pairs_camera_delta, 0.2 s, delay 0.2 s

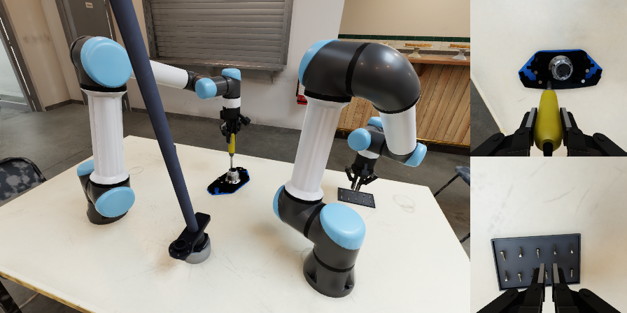R 516 123 1062, -9 88 46, -92 -25 31, 7. L -16 -87 1135, -1 88 48, -63 37 -68, 29. Camera 682, 1 -88 -48

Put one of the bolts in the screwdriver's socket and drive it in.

R: position x=+10 y=+26 z=+8 rotation rx=+1.2 ry=-0.3 rz=-5.3 grip=+1 | L: position x=+0 y=-1 z=+0 rotation rx=-0.1 ry=+0.0 rz=+0.0 grip=-10
